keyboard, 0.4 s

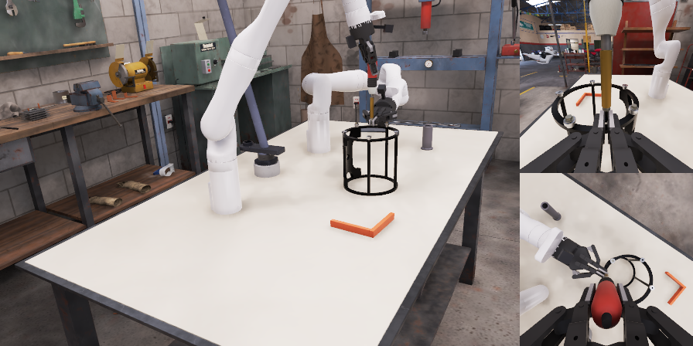R 354 199 1501, 27 96 0, 0 0 -100, 31. L 365 385 1520, -52 14 -84, -85 0 52, 4. Camera 588, -3 34 94, 100 8 0

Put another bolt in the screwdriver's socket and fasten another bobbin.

R> d1 f8 x29 L> x4
